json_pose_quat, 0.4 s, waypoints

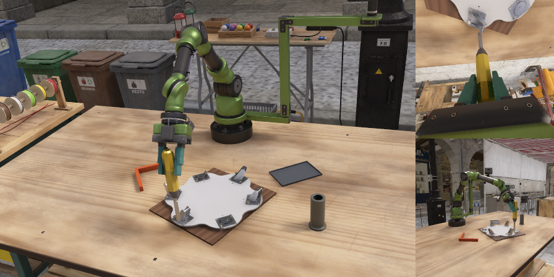R 610 65 206, 56 8 -83, -14 99 0, 34. Camera 1437 589 783, -80 -39 -45, -39 92 -10
{"arm": {"position": [0.610, 0.065, 0.206], "rotation": [0.294, -0.069, 0.953, 0.021], "gripper": 0.034}}

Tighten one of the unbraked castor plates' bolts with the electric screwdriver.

{"arm": {"position": [0.585, 0.033, 0.202], "rotation": [0.294, -0.053, 0.954, 0.015], "gripper": 0.000}}
